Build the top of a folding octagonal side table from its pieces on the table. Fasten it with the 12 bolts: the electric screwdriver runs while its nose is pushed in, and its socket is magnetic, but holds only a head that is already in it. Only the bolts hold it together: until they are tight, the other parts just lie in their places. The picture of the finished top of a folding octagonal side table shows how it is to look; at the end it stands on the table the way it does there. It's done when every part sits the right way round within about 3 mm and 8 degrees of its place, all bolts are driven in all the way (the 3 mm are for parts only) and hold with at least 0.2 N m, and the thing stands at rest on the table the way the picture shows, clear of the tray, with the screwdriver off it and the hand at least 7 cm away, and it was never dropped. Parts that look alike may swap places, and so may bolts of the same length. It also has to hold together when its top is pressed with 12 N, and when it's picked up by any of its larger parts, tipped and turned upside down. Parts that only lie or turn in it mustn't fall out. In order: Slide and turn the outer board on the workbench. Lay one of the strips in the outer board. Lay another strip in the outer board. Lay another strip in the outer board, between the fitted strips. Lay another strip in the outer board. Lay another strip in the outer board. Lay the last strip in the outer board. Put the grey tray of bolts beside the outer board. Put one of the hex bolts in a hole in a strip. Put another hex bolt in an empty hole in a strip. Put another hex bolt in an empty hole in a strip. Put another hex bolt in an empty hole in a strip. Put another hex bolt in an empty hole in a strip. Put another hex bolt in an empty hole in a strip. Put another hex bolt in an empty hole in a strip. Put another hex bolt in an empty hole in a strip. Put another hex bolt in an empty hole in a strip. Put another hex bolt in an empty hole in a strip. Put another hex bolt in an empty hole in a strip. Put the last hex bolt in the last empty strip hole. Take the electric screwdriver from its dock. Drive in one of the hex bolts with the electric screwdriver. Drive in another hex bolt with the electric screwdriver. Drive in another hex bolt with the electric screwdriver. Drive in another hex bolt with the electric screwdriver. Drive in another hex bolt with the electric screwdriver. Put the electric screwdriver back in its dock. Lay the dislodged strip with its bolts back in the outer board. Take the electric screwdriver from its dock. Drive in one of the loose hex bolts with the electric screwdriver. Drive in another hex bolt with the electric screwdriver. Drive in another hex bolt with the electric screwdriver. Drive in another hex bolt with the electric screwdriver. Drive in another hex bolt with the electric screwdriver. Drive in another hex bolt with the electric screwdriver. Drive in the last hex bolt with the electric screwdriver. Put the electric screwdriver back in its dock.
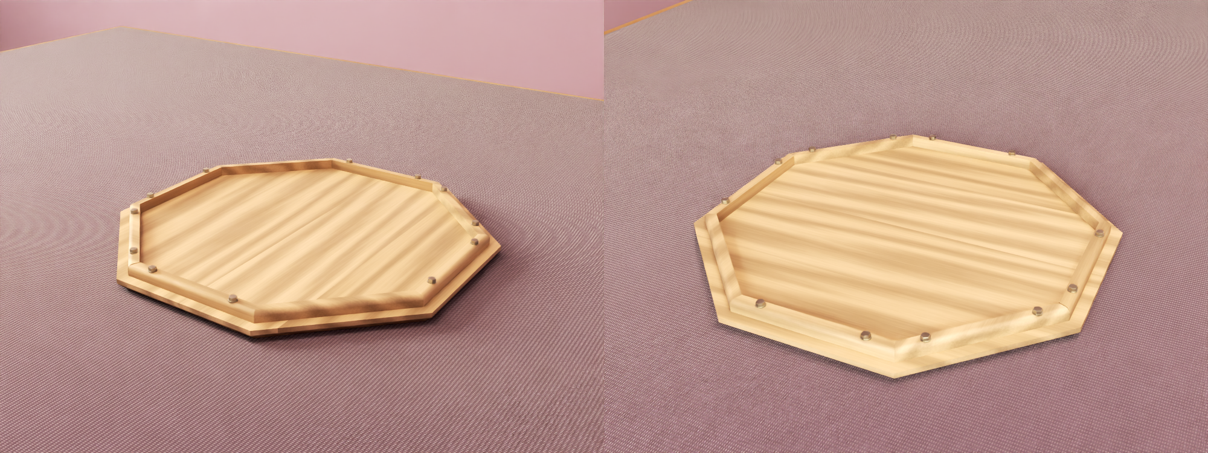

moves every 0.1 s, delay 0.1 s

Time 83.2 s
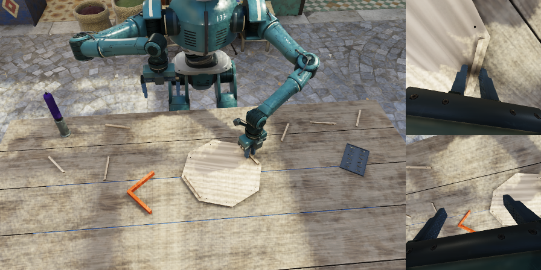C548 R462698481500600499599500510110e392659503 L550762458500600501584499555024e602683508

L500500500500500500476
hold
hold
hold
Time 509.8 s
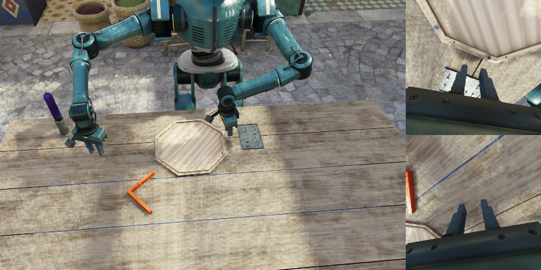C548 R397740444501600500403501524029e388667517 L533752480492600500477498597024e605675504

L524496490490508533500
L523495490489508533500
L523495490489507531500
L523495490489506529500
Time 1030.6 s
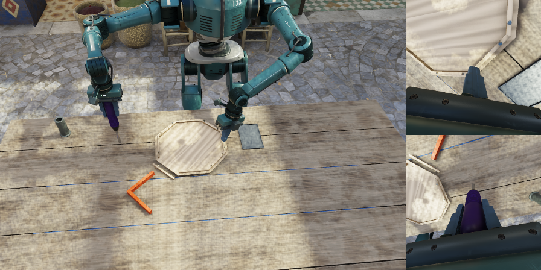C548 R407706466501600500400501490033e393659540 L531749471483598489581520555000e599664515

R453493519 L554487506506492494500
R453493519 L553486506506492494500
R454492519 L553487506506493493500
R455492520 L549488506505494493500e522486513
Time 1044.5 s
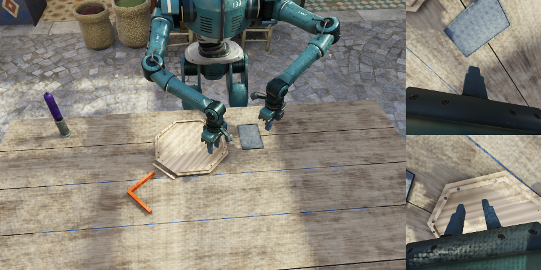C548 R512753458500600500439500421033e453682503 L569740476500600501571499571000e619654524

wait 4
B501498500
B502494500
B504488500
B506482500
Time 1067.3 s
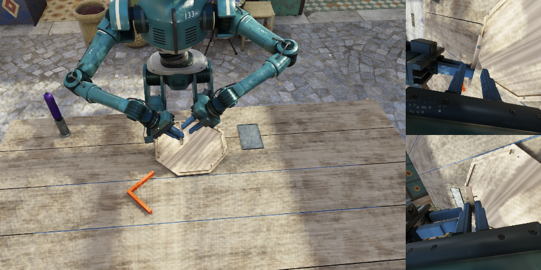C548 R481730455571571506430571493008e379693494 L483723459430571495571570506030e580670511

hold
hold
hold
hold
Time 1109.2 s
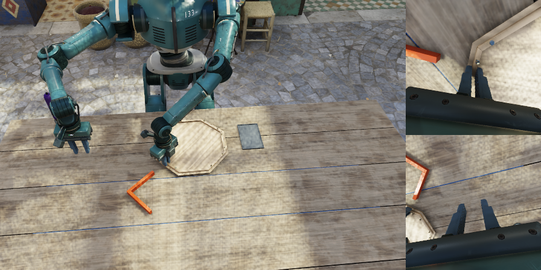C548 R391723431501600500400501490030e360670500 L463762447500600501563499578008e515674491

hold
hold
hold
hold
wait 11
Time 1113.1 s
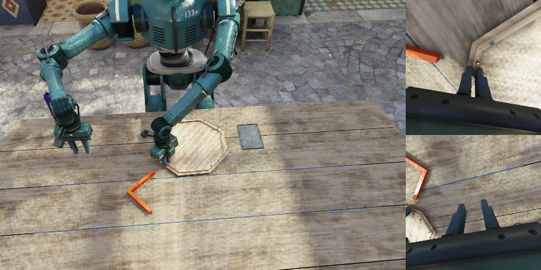C548 R391723431501600500400501490030e360670500 L463762447500600501563499578008e515674491

hold
hold
hold
hold
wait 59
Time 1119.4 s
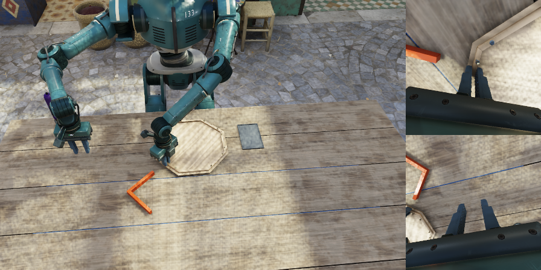C548 R391723431501600500400501490030e360670500 L463762447500600501563499578008e515674491

hold
hold
hold
hold
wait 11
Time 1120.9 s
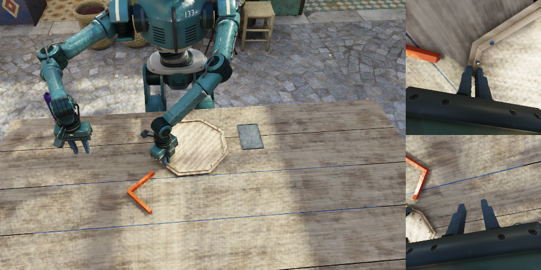C548 R391723431500600500400501490030e360670500 L463762447500600501563499578008e515674491

hold
hold
hold
hold
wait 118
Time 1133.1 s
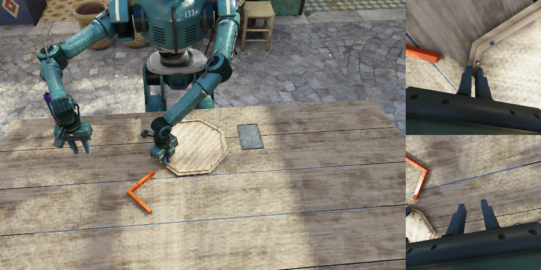C548 R391723431501600500400501490030e360670500 L463762447500600501563499578008e515674491

hold
hold
hold
hold
hold
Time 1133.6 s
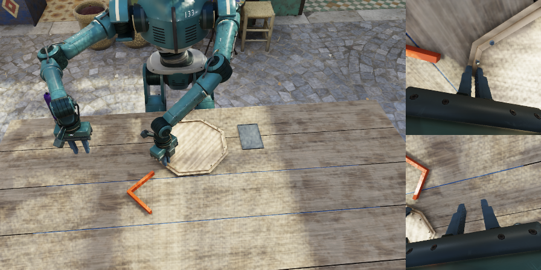C548 R391723431501600500400501490030e360670500 L463762447500600501563499578008e515674491

hold
hold
hold
hold
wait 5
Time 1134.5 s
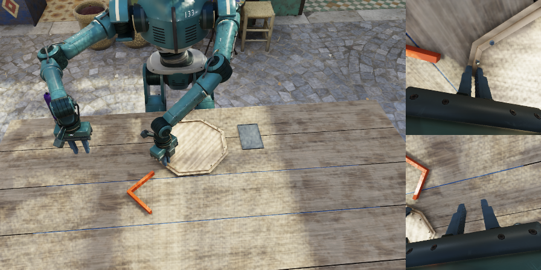C548 R391723431501600500400501490030e360670500 L463762447500600501563499578008e515674491

hold
hold
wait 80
L500501500500500500514
L500501500500500500512
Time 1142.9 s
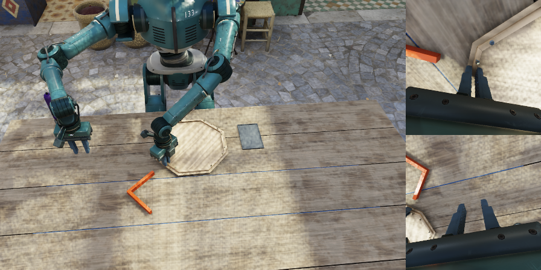C548 R391723431501600500400501490030e360670500 L463762447500600501563499578014e515674491

hold
hold
R499500500500500500530 L500499500
R496498502 L500496500
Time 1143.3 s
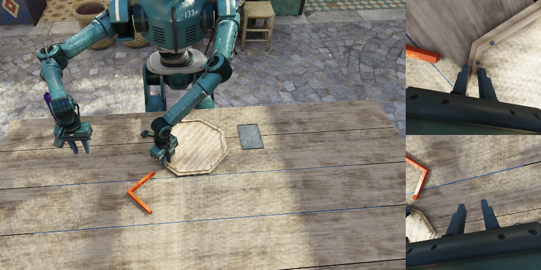C548 R391723431501600500400501490034e360670500 L463762447500600501563499578020e515674491

R490496504 L501491500
R481493507 L504483500
R472491511 L509477501
R463488516 L520478502
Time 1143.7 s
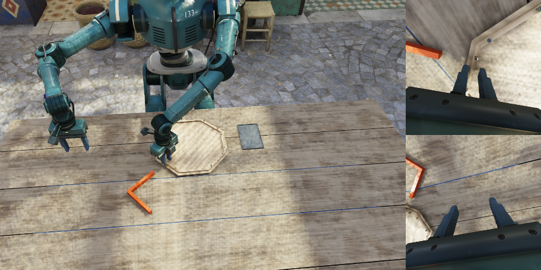C548 R384720433500600500400501490060e356669504 L465756447500600501563499578020e519669490

R457487519 L532483505500500500480
R455486519 L541487506
R455484518 L545488507
R454484518 L546488506
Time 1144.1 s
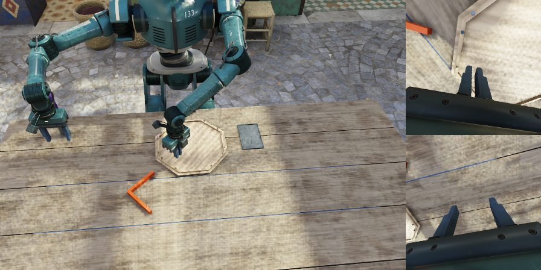C548 R365714441501600500400501490060e348666515 L481750450500600501563500578000e536661490

R453485519 L547488506
R453485520 L548488506e541483510
R454485520e489492522 L548488506
R455486520 L547488506e538486515
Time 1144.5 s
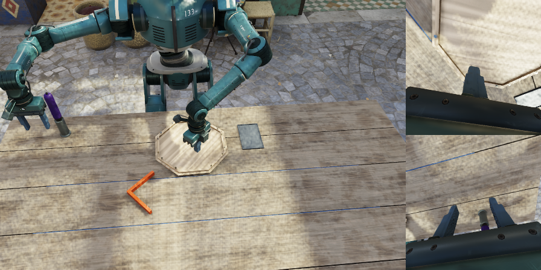C548 R344707451501600500400501490060e342661525 L503744452500600501563500578000e553654494

R454488519 L545490506
R454485518 L538488503
R455486518 L531493504
R455484517 L522496503
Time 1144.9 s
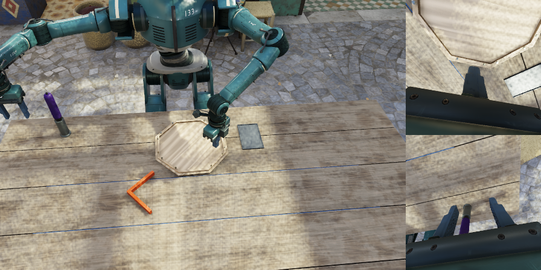C548 R324701458501600500400501490060e340660531 L518740454500600501563500578000e566651500

R454484517 L514497502
R454485519500500501500 L506499502
R455486519
R460487517
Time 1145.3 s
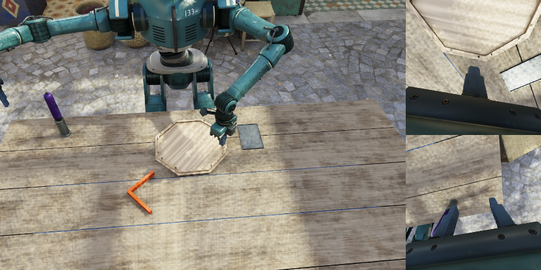C548 R308695465500600500400500490060e339658531 L520740455500600501563499578000e569650502

R467489513
R477493508
R487496505
R494498502
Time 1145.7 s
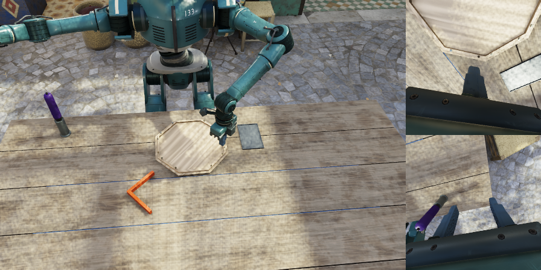C548 R297692469500600500400500490060e341656528 L520740455500600501563499578000e569650502

hold
hold
hold
hold
hold
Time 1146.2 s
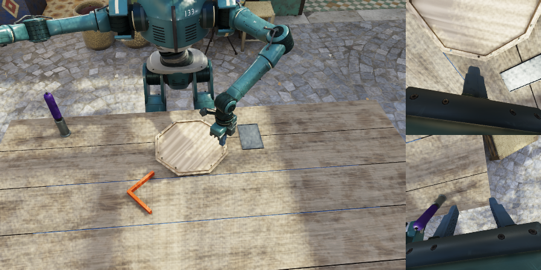C548 R297692470500600501400500490060e341656528 L520740455500600501563499578000e569650502

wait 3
B499503500
B497509500
L501500500 B495515500
B493520500
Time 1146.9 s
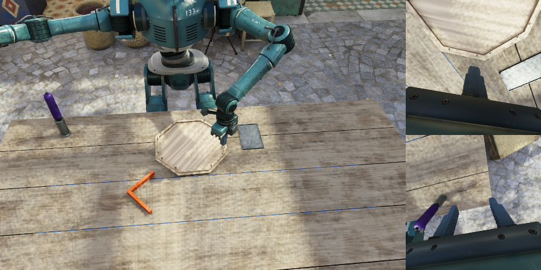C548 R299692471500600501400500490060e344656529 L523740456500600501563499578000e572650503

B492525500
B490529500
B489532500
B488535501
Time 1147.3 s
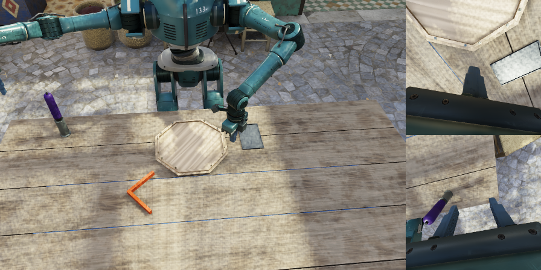C548 R311692476500600501400500490060e355656534 L535740461500600501563499578000e583650508

B488537501
B487538500
B487537500
B487536500
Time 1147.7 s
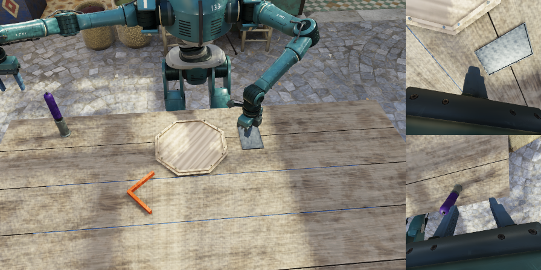C548 R326692482500600501400500490060e370656541 L550740468500600501563499578000e598650515

B488534500
B490531500
B491527500
B492523500
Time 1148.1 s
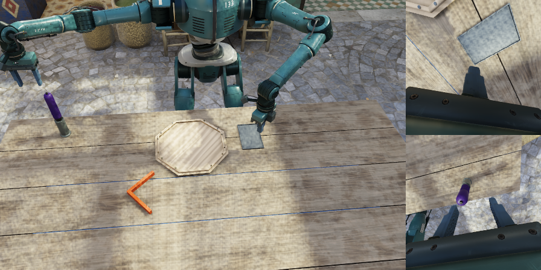C548 R340692489500600501400500490060e383656546 L564740474500600501563499578000e611650521

B494518500
B496513500
B498507500
hold
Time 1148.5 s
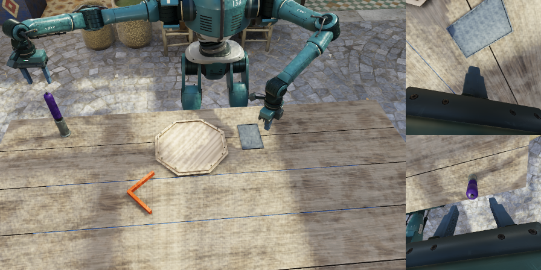C548 R345692491500600501400500490060e389656549 L569740476500600501563499578000e617650524

hold
hold
hold
hold
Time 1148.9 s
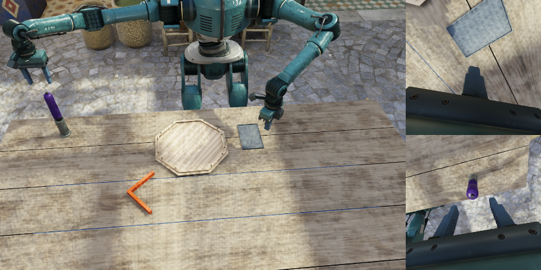C548 R345692491500600501400500490060e389656549 L568740476500600501563499578000e617650523

hold
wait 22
R500501500500500500490
R500504500
R501510500
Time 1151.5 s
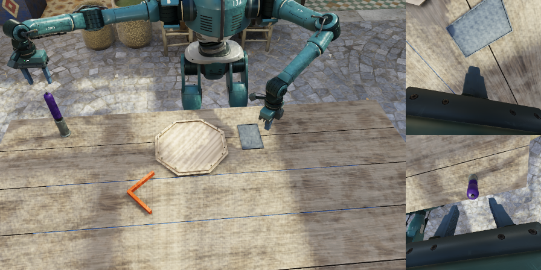C548 R345693491500600500400500490050e389656549 L568740476500600501563499578000e617650523

R501519500
R501527500
R500533500
R501536500
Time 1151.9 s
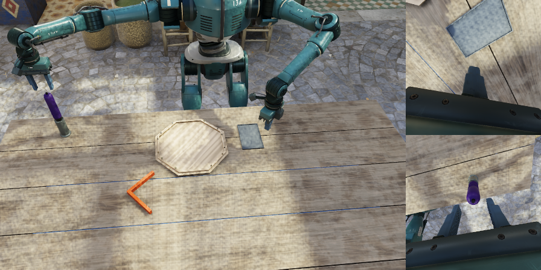C548 R345705490500600501400500490050e387659552 L568740476500600501563499578000e617650523

R500537501
R500535501
R499532501
R499529500
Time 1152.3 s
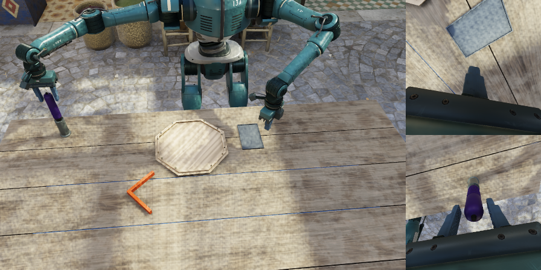C548 R345719491500600501400500490050e387662554 L568740476500600501563499578000e617650523

R500523499
R501515499
R500507500
R500502500
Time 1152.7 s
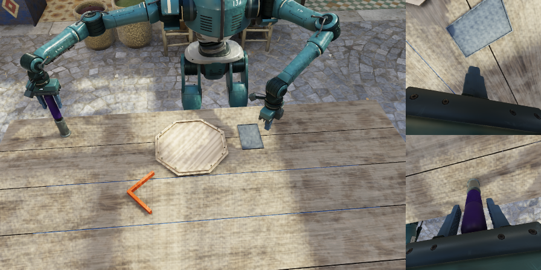C548 R345725491500600501400500490050e387664553 L568740476500600501563499578000e617650523

hold
R500499500500500500460
R500499500500500500460
R500500500500500500460
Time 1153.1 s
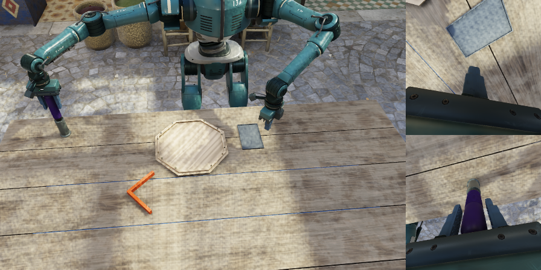C548 R345725491500600501400500490037e387664553 L568740476500600501563499578000e617650523

R500500500500500500463
hold
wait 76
R501496500
R501491500
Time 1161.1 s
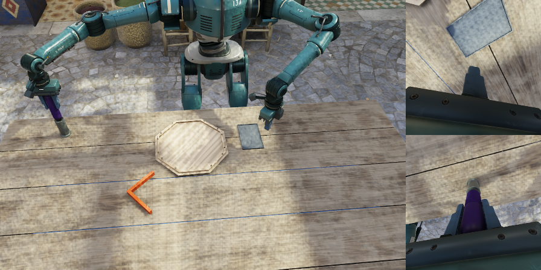C548 R345724491500600501401500490033e387664554 L568740476500600501563499578000e617650523

R501480500
R500470500
R500465501
R500464501
